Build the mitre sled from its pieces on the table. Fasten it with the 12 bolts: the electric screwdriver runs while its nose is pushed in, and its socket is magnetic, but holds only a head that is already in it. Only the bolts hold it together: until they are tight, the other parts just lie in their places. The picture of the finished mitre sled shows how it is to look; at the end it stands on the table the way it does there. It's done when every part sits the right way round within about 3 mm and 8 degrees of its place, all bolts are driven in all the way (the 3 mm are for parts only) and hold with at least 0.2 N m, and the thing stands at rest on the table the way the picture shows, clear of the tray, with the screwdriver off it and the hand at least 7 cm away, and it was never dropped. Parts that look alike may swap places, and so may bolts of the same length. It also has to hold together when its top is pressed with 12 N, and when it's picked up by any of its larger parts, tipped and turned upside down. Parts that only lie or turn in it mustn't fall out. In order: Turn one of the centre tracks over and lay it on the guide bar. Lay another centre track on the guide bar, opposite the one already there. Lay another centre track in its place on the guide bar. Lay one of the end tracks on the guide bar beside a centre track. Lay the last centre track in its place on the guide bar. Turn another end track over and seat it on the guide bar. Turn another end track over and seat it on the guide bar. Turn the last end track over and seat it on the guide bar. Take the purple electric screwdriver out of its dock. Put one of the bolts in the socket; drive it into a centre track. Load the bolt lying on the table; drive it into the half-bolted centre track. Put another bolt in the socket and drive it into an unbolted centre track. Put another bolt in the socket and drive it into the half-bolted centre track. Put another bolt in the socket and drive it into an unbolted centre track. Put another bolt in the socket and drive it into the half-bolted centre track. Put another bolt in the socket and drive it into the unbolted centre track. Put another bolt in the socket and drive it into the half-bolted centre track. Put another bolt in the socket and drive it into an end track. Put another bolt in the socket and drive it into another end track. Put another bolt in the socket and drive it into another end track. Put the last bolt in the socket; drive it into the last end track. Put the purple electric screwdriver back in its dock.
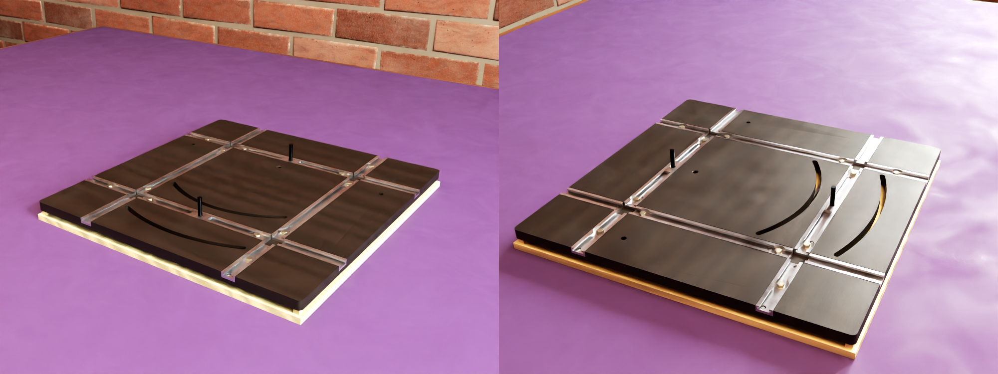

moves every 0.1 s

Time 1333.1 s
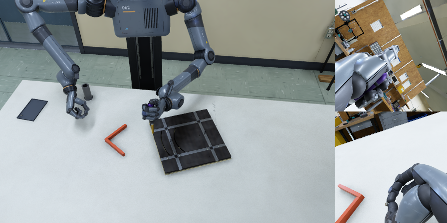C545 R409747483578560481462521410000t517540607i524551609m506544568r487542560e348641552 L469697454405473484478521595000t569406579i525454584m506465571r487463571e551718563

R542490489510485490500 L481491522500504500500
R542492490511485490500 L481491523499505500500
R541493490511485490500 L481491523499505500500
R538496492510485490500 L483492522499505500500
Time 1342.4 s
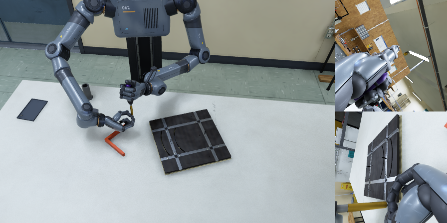C545 R461744481578493562554557438000t517540607i524551609m506544568r487542560e372692536 L447698482404472500493523597000t569406579i525454584m506465571r487463571e546723575

L499500500
L499500499
L500500498
L502499499
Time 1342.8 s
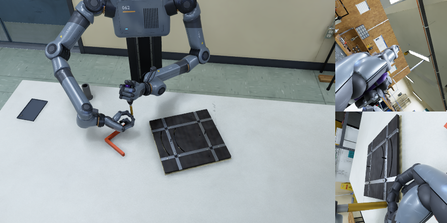C545 R461744481578493562554557438000t517540607i524551609m506544568r487542560e372692536 L446698482404472500493523597000t569406579i525454584m506465571r487464571e546722574

hold
L502500502
L501500502
L500499502
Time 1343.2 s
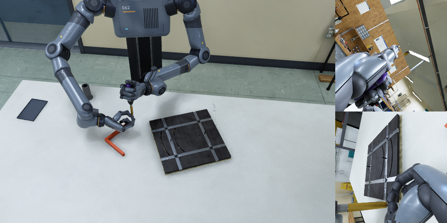C545 R461744481578493563554557439000t517540607i524551609m506544568r487542560e372692536 L447698482404471499493522597000t569406579i525454584m506465571r487463571e547722575

L499499501
L499500500
hold
hold
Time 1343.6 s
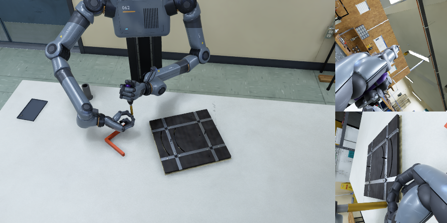C545 R461744481578493562554557438000t517540607i524551609m506544568r487542560e372692536 L447698482404472500493523597000t569406579i525454584m506465571r487463571e546722575

L500499500
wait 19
L500500500
hold
hold
hold
hold
hold
hold
hold
hold
R500499500500501500500
R500499501500504500500
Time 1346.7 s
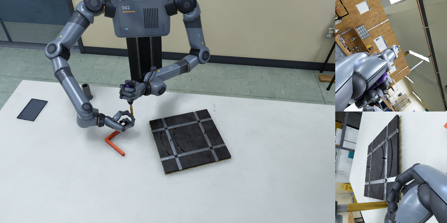C545 R461744481579493561553557438000t517540607i524551609m506544568r487542560e371692536 L447698482404472500493523597000t569406579i525454584m506465571r487463571e546722574

R499500501500508500500
R499500502500512500500
R499500502500515500500e484502521 L500499501
R499499502500516500500
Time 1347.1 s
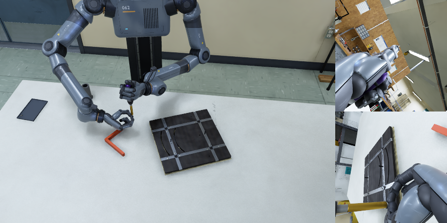C545 R461744481589493545541557429000t517540607i524551609m506544568r487542560e366692543 L447698482404472500493523597000t569406579i525454584m506465571r487464571e546722574

R499499502500516500500t501504498
R500500502500517500500 L500500500
R500500502500517500500
R500500502500516500500
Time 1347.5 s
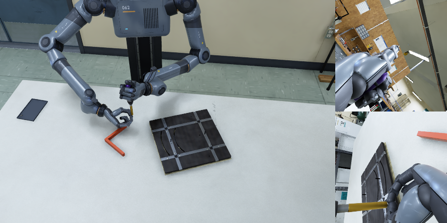C545 R461744481597494522521557421000t517540607i524551609m506544568r487541560e360691551 L447698482404472500493523597000t569406579i525454584m506465571r487463571e546722574

R500500503500516500500
R500500503500517500500
R500500502500517499500
R500500502500517499500
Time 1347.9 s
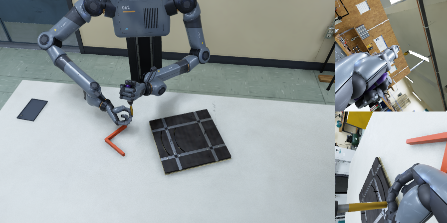C545 R461744481600493496501557418000t517540607i524551609m506544568r487542560e357691556 L447698482404471500493522597000t569406579i525454584m506465571r487464571e546722574

R501499502500517500500
R501499502500516500500e499498500 L500500501
R501500502500516500500
R501500502500517500500
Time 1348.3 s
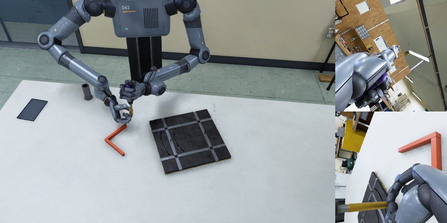C545 R461744480596493472480557420000t517540607i524551609m506544568r487542560e356691557 L447698482404471500493523597000t569406579i525454584m506465571r487464571e546722575

R501500502500517500500t502504498
R501499502500515500500
R501500502500514500500
R501500501500512500500
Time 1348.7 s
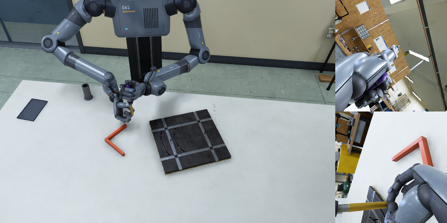C545 R461744480587494451463557427000t517540607i524551609m506544568r487542560e359696559 L447698482404472500493523597000t569406579i525454584m506465571r487464571e546722575

R501499501500509500500
hold
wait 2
R500500500
hold
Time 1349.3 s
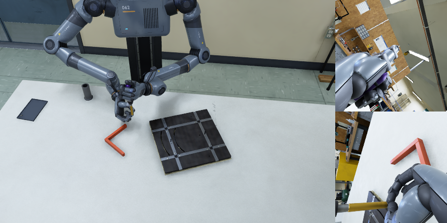C545 R461744480584494446459557429000t517540607i524551609m506544568r487542560e360698560 L447698482404472500493523597000t569406579i525454584m506465571r487464571e546722575

hold
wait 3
R500499500500501500500
hold
hold
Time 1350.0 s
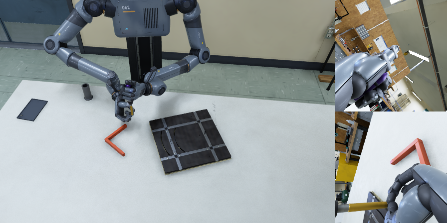C545 R461744480584494445458557429000t517540607i524551609m506544568r487542560e360698560 L447698482404472500493523597000t569406579i525454584m506465571r487464571e546722575

R500500500500498500500
R500500500500495500500 L500500500
R499500500500491500500
R499500499500488500500
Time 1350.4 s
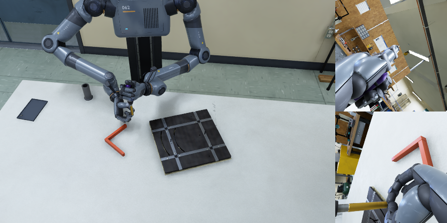C545 R461744480589494454465557426000t517540607i524551609m506544568r487542560e359696559 L447698482404472500493523597000t569406579i525454584m506465571r487464571e546722574

R499500499500486500500
R499500498500484500500
R499499498500483500500
R499499498500483500500
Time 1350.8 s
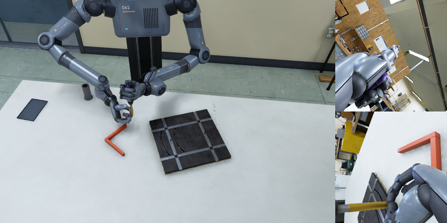C545 R461744480597493477485557419000t517540607i524551609m506544568r487542560e356691557 L447698482404472500493523597000t569406579i525454584m506465571r487464571e546722574

R499500498500483500500
R499501499500484500500
R500500499500484500500
R500500499500483500500
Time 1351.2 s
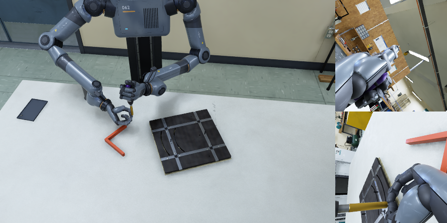C545 R461744481600493502506557418000t517540607i524551609m506544568r487542560e357692558 L447698482404472500493523597000t569406579i525454584m506465571r487464571e546722574

R499500498500483500500
R500500498500484501500 L500500500
R500500498500484501500
R500499499500483500500
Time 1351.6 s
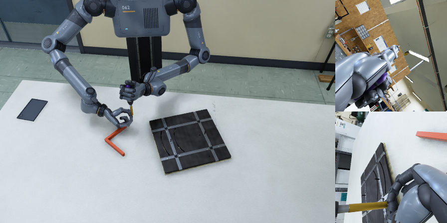C545 R461744481596493527525558422000t517540607i524551609m506544568r487542560e361695555 L447698482404471500493523597000t569406579i525454584m506465571r487464571e546722574

R501499499500483500500e512503482
R501499498499483500500
R501499498500484500500
R501499499500485500500
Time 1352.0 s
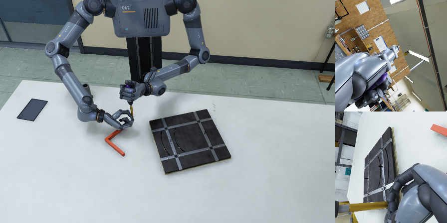C545 R461744481587493550544557431000t517540607i524551609m506544568r487542560e367697547 L447698482404472500493523597000t569406579i525454584m506465571r487464571e546722574

R501499499500486500500
R501500499500488500500
R500500499500491500500
hold
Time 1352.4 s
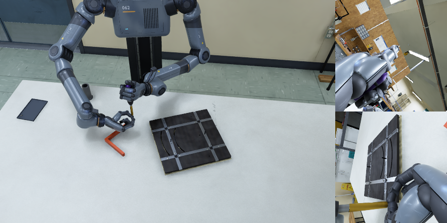C545 R461744481578493563555557439000t517540607i524551609m506544568r487542560e373698540 L447698482404472500493523597000t569406579i525454584m506465571r487464571e546722574

R500499500
hold
hold
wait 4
L500499501
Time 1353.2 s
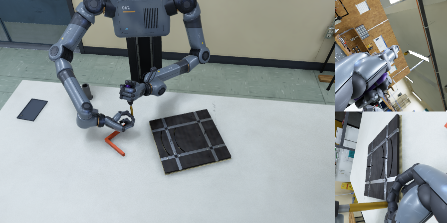C545 R461744481578493563555557439000t517540607i524551609m506544568r487542560e373697540 L447698482404472500493523597000t569406579i525454584m506465571r487464571e546722574

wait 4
Rt501501499i500499499
Rt500499500i500501500
hold
Rt500498500i500502500
Rt500497500i500503500
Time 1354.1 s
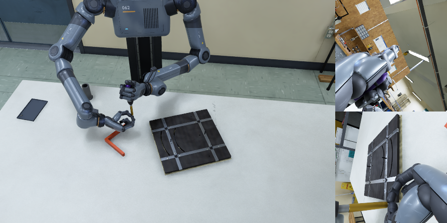C545 R461744481578493563555557439000t517539607i524552609m506544568r487542560e373697540 L447698482404472500493523597000t569406579i525454584m506465571r487464571e546722574

Rt500494501i500506500
Rt501492500i501507500m500500503r500499503
Rt500493500m500499505r500499505 L500499500
Rt500497500m500500505r500499505
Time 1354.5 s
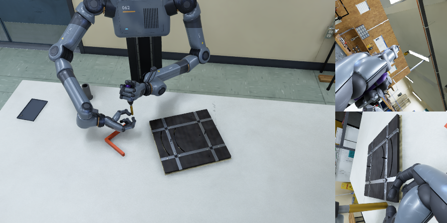C545 R461744481578493563555557439004t517531607i525559609m506544571r487540563e373697540 L447698482404472500493523597000t569406579i525454584m506465571r487464571e546722574

Rm500500504r500500504
Rt500502500 L500497500
Rt500502500m500500502 L500495500
L500493501
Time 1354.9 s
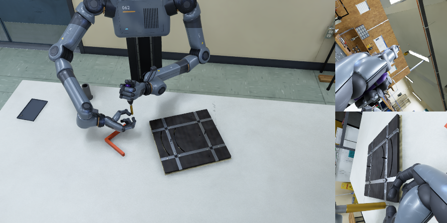C545 R461744481578493563555557439003t517533607i525560609m506544575r487541566e373697540 L447697482404472500493523597000t569406579i525454584m506465571r487464571e546722574

L501492501
L501493501
L500494500
hold
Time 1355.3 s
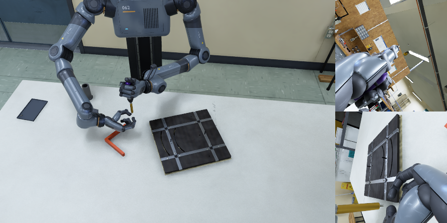C545 R461744481578493563555557439002t517533607i525560609m506544575r487541566e373697540 L447694482404472500493523597000t569406579i525454584m506465571r487464571e546723575

L500498500
hold
hold
hold
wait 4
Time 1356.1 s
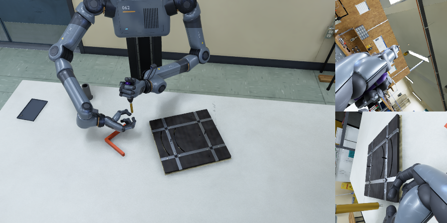C545 R461744481578493563555557439002t517533607i525560609m506544575r487541566e373697540 L447694482404472500493523597000t569406579i525454584m506465571r487464571e546723575

hold
hold
hold
hold
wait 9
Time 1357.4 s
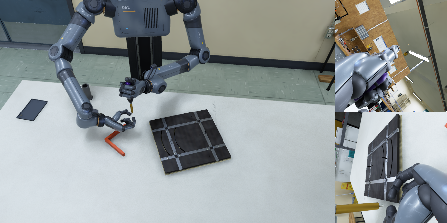C545 R461744481578493563555557439002t517533607i525560609m506544575r487541566e373697540 L447694482404472500493523597000t569406579i525454584m506465571r487464571e546723575

hold
hold
hold
hold
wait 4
